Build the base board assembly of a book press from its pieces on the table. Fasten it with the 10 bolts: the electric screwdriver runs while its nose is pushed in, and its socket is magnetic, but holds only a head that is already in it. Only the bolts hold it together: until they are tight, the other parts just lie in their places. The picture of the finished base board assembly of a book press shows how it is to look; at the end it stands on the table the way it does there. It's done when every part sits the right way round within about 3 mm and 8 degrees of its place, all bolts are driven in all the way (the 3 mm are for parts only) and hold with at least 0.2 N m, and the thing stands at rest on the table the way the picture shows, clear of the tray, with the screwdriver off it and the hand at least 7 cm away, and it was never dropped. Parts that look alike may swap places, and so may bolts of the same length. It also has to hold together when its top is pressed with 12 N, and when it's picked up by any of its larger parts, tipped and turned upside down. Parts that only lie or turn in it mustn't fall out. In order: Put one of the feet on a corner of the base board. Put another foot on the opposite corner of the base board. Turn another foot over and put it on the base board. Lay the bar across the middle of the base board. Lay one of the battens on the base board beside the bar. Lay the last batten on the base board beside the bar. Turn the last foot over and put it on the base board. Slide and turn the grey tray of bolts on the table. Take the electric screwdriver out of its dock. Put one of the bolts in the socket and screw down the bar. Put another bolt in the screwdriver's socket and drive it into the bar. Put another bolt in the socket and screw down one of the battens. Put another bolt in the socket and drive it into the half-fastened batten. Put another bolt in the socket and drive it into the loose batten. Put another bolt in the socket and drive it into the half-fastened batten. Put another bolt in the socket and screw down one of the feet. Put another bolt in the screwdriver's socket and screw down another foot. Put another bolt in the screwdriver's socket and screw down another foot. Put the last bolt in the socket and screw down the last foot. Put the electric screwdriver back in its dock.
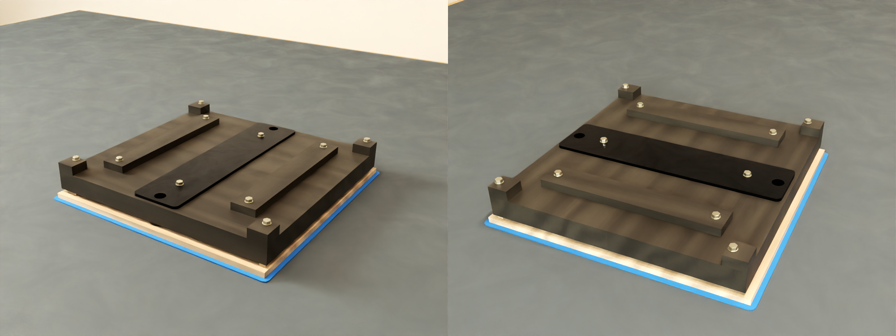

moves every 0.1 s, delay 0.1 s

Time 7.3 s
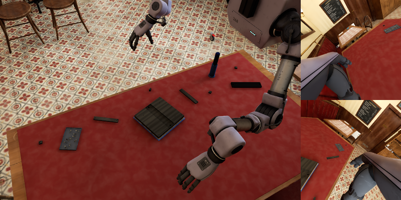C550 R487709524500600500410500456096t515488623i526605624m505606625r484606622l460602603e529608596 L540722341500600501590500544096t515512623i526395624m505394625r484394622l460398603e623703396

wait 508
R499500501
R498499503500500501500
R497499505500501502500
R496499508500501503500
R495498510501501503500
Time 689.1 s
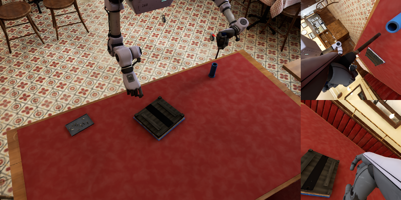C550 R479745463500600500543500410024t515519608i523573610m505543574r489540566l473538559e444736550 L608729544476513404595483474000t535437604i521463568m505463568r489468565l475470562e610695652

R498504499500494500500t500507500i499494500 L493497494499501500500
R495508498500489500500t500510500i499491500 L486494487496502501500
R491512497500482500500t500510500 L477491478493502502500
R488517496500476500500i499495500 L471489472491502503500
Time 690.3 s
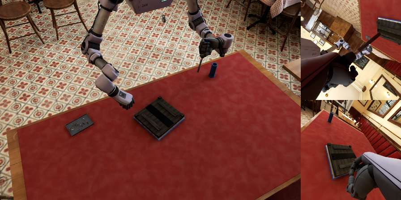C550 R464768458499600500600501496000t516537605i522554607m505543572r489540564l473538558e409721532 L571713510466471410594484470000t535437604i521463568m505463568r489468565l475470562e579731618

R485524495500466500500 L462486463489504503500
R486522495500468500500 L464487465489504503500
R487520496500471500500 L466487467490504503500
R490516496500477501500 L473488473492503502500
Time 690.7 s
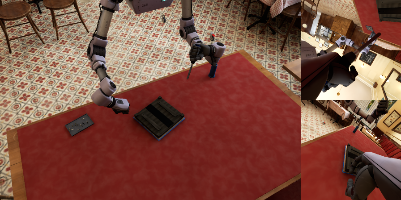C550 R457778456500600500590500544005t516532608i522560609m505543574r489540566l473538560e420721521 L554706495463454419593483467000t535437604i521463568m505463568r489468565l475470562e561735596

R494512498500484501500 L481492481494502501500
R497507499500490501500 L489495488497501501500
R498503500 L496498495499501500500
R499501500500499501500
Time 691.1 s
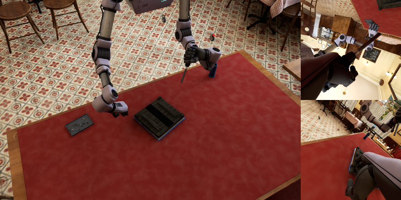C550 R454782455500600500579500562005t516532608i522560609m505543574r489540566l473538560e428720515 L547703487463447424593483466000t535437604i521463568m505463568r489468565l475470562e553733585

hold
R501500500500500500500
hold
R500500500
B504499493
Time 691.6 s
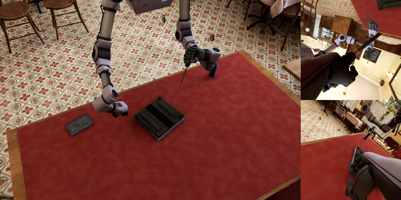C550 R454782455499600500578501562005t516532608i522560609m505543574r489540566l473538560e428720514 L547703487462447424592482466000t535437604i521463568m505463568r489468565l475470562e553733585

B514497479
B526494461
B536491447
B540490440
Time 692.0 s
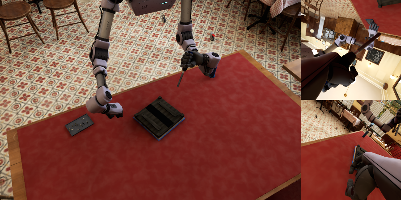C550 R445782451499600500583501556005t516532608i522560609m505543574r489540566l473538560e425720513 L540703476456447428589483458000t535437604i521463568m505463568r489468565l475470562e554733576

B539490440
B534491447
B524493462
B513497479
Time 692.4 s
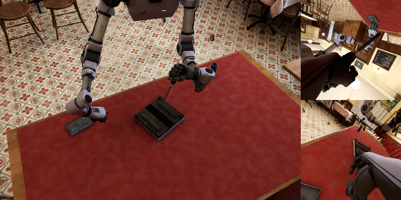C550 R426782445499600500591501542005t516532608i522560609m505543574r489540566l473538560e415720510 L524703455445446435582482445000t535437604i521463568m505463568r489468565l475470562e553733549

B507500489
B512501482
B524501464
Lm500492488 B534501449
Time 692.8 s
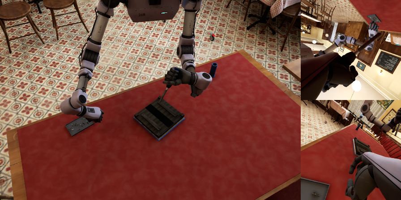C550 R420783446500600500593500536005t516532608i522560609m505543574r489540566l473538560e412720509 L518703450441447439578483440000t535437604i521463568m505463568r489468565l475470562e552733540

B540500440
B541500439
B536501447
B527501460
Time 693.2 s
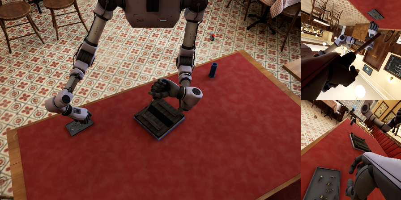C550 R400782444499600500598501518005t516532608i522560609m505543574r489540566l473538560e406720509 L497703429431447451566483427000t535437604i521463568m505463568r489468565l475470562e549733516

B515501477
hold
hold
hold
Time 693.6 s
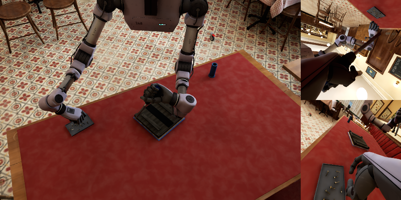C550 R394782444499600500599501512005t516532608i522560609m505543574r489540566l473538560e403720509 L491703424428447455561483423000t535437604i521463568m505463568r489468565l475470562e546733504

hold
L499499499
hold
hold
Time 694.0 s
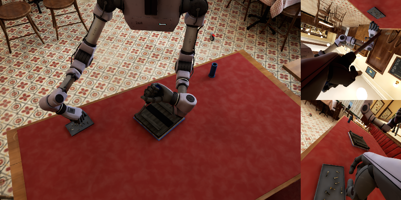C550 R394782445499600500599501513005t516532608i522560609m505543574r489540566l473538560e403720509 L491703425428447455561483423000t535437604i521463568m505463568r489468565l475470562e547733505

hold
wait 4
R500504500
R500509500
R501516499
